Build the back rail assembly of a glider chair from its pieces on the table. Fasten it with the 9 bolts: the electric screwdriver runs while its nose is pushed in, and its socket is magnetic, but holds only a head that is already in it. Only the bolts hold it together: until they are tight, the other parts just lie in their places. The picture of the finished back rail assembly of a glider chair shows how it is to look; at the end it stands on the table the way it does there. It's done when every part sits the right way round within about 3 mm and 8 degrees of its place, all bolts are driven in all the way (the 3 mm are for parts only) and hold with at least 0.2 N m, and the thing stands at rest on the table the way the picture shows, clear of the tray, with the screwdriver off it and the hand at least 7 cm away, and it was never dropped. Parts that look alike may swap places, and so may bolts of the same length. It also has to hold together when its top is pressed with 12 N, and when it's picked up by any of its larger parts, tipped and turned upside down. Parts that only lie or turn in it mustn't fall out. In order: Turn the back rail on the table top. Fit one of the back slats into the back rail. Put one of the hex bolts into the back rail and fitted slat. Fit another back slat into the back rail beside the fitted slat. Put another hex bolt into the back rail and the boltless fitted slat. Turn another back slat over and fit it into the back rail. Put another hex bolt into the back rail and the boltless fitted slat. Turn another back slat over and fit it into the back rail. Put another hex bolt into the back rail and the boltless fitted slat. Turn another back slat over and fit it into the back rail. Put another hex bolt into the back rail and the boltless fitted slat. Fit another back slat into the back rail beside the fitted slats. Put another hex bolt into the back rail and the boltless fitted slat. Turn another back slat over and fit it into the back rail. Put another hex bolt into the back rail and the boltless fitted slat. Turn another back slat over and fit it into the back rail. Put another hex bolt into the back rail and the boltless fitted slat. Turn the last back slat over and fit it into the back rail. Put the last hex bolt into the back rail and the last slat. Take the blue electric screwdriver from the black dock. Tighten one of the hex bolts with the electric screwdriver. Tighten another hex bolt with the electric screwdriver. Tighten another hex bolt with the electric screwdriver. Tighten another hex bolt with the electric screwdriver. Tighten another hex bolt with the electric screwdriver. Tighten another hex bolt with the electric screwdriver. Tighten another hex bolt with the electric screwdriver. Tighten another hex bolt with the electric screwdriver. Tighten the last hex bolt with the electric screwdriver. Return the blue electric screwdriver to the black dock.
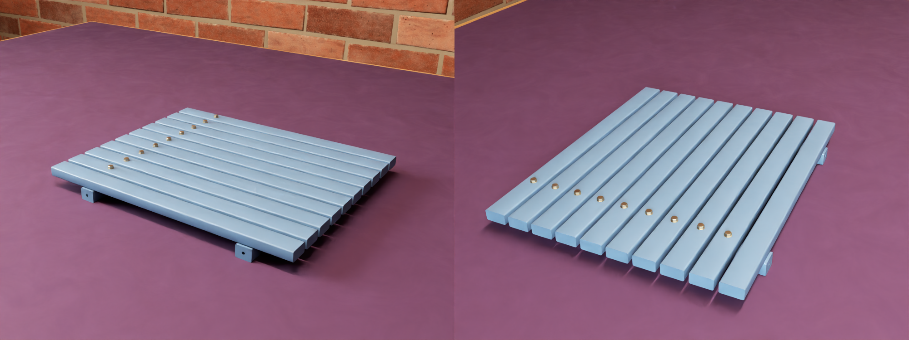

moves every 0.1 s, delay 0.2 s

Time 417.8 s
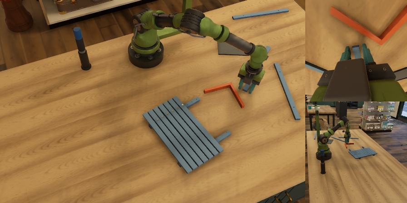C555 R599788471500600500415500552038e532693475

hold
R500500500500500500497
hold
R500500500500500500497
hold
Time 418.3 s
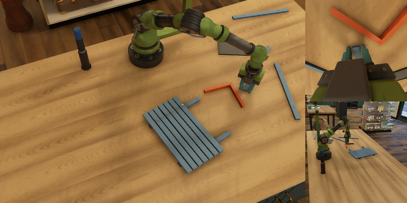C555 R599788471500600500415500552032e532693475

R500500500500500500497
hold
R500500500500500500497
hold
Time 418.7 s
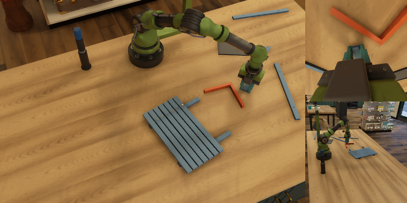C555 R599788471500600500415500552026e532693475

R500500500500500500497
hold
R500500500500500500497
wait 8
R500497500
R500493499
R501484497498500501500
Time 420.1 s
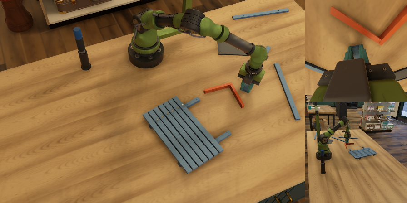C555 R599788471500600500415500552021e531693475

R501473494496500503500
R501464490493499504500
R501458486490499506500
R500456483488499508500
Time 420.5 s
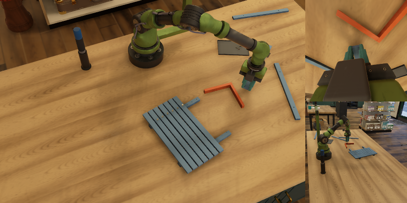C555 R599779469497600495415500552021e531688479

R500455481487498508500
R501455479486497508500
R501455480485497508500
R501455480484497508500e509498516
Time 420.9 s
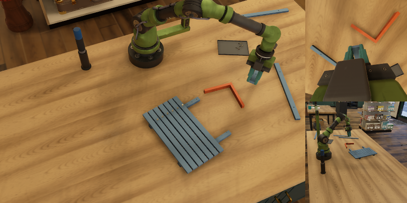C555 R599759461486596476413500550021e534683489

R501455478484496509500
R500456476483496509500
R500457476482495508500
R501458474481494508500
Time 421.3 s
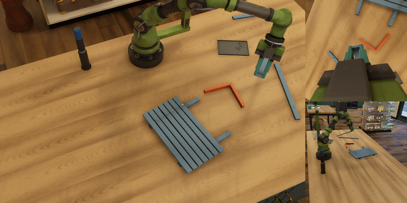C555 R600739451476585452410500544021e539682496

R501458473479493509500
R501461472478493509500
R502464470477493508500
R502469470477493508500
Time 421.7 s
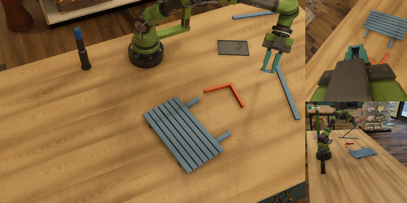C555 R600720439472562427407500536021e541682502

R501475471476493507500
R501482471476493506500
R501489471476493506500
R502498471475494506500e505509491
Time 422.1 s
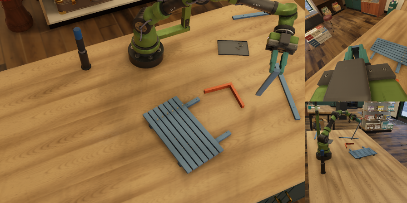C555 R601708426475528407403500526021e541682503

R502506471475495505500
R502514473477496504500
R502521478479498504500
R502523492483499503500
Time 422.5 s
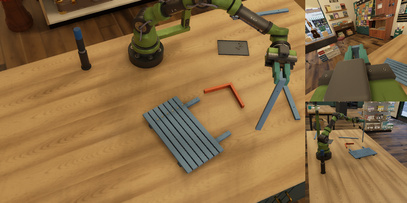C555 R601708413483489402402500517021e546689498

R504520511489499502500
R505517526
R506515535502500500500
R506516539509500499500
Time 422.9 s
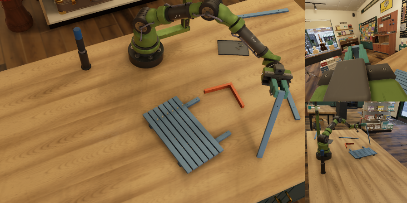C555 R603717413486467407401500515021e552698500

R506519539517500497500
R506521537522501496500
R506524536526501496500
R506526534527500496500
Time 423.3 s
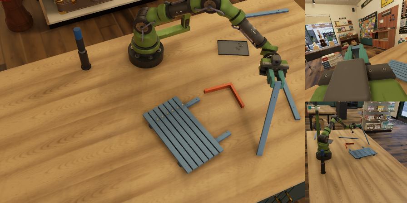C555 R605725430485484402401499515021e551692507

R506527532527500496500
R505528530527500495500
R504528529527500495500
R505529528526500496500
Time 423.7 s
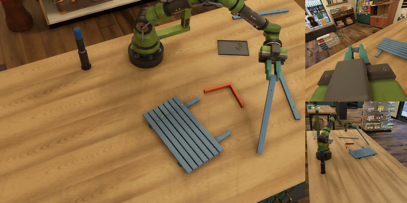C555 R608736445485524404401499515021e547687507

R505531526526500496500e494500483
R504534523527500496500
R503536521527500496500
R502537519527500496500
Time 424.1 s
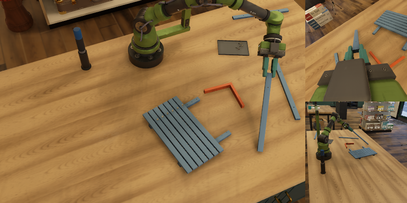C555 R610750457488560421401500515021e545687501

R502538517527500496500
R502539514526500496500
R501539511526500496500
R501536508525500496500
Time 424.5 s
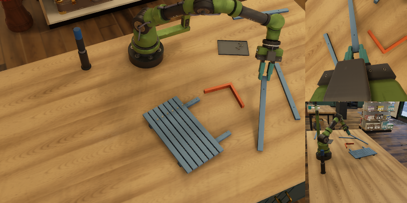C555 R611766465492587451401499515021e543690490

R500533506522500496500e492522469
R499528504519500497500
R499523502516500498500
R499517501512500498500
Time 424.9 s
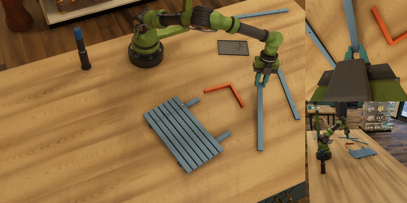C555 R612782469498599484401500515021e540699478

R500511500507500498500
R500506500504500499500
hold
hold
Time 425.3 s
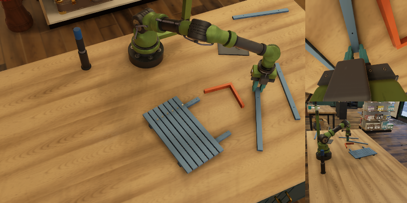C555 R612788470500600499401500515021e538704473

hold
hold
hold
R500501500500500500517
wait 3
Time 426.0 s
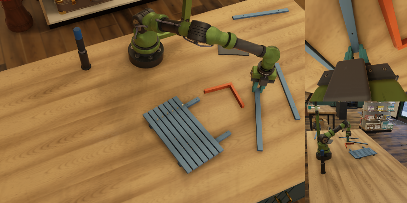C555 R612788470500600500401500515028e538704473

hold
hold
R500498500
R500495500
R500490498
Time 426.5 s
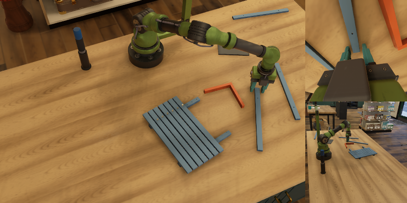C555 R611788470500600500401500515038e538704473

R499485493
R498483488
R498486484
R498491484
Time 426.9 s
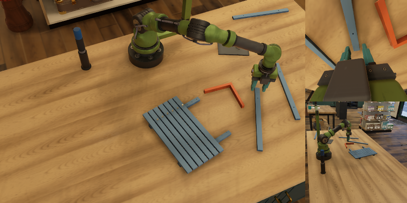C555 R611782467501600500401501515038e537701473

R499496487
R499499491
hold
hold
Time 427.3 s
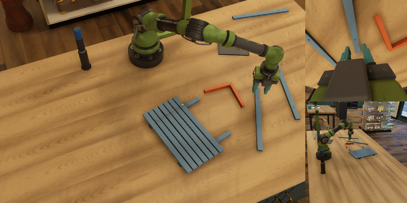C555 R611780461501600500401500515038e536701473

hold
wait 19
R499501497
R498503491
R497505483
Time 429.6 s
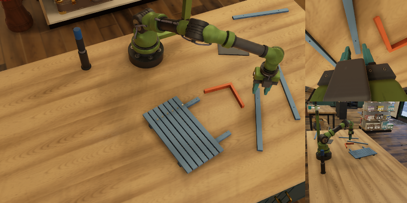C555 R610780461500600500401500515038e536702472

R496507476
R496510475
R497511478e500515492
R497511485
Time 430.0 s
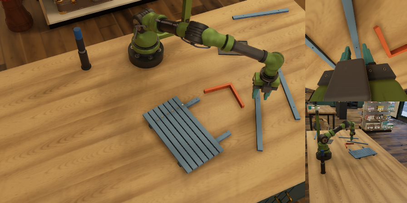C555 R609782452500600500401500515038e536705470

R499509493
R500506499500500500500
hold
hold
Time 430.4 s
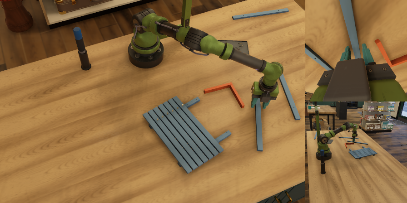C555 R608787447500600500401500515038e536709468

hold
R501500500500500500497
hold
hold
hold
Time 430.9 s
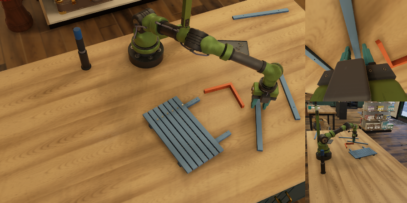C555 R608787447500600501401500515038e536709468

hold
R500500500500500500497
hold
R500500500500500500497
